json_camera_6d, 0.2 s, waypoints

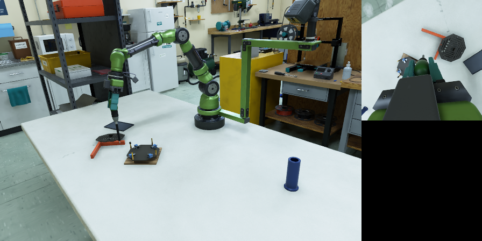R -307 -63 1164, -16 97 16, -49 -22 84, 36. Camera 590, -6 -92 -38
{"arm": {"position": [-0.307, -0.063, 1.164], "rotation": [-0.857, -0.052, -0.513, -0.492, -0.220, 0.843], "gripper": 0.036}}

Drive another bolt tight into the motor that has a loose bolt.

{"arm": {"position": [-0.276, -0.055, 1.125], "rotation": [-0.809, -0.005, -0.587, -0.573, -0.214, 0.791], "gripper": 0.000}}
